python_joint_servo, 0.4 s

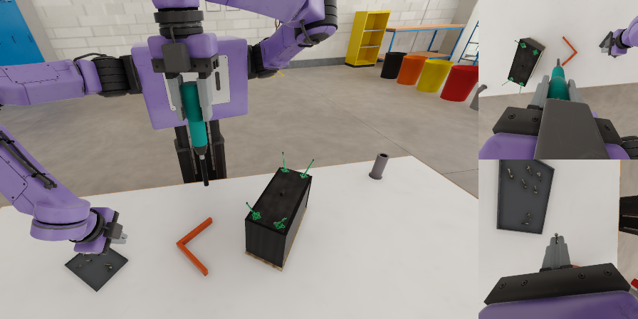R joints 109 61 41 106 -42 -85 -14, 374 -302 848, -41 14 -90, -84 33 43, 2. L joints 116 6 94 78 -22 -126 91, 443 -60 1187, 1 0 -100, -47 -88 0, 36. Torso joints 775. Base. Camera 824 -102 1334, -79 25 -56, 33 94 -4
right.servo_j([1.904, 1.056, 0.711, 1.844, -0.730, -1.483, -0.245])
right.gripper.move(0.002)
left.servo_j([2.022, 0.110, 1.637, 1.362, -0.384, -2.199, 1.595])
left.gripper.move(0.036)
torso.move(0.775)
base.move(0.000, 0.000, 0.000)

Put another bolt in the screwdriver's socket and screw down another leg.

right.servo_j([1.898, 0.809, 0.679, 1.656, -0.274, -1.595, 0.192])
right.gripper.move(0.000)
left.servo_j([2.009, 0.091, 1.643, 1.363, -0.398, -2.183, 1.578])
left.gripper.move(0.000)
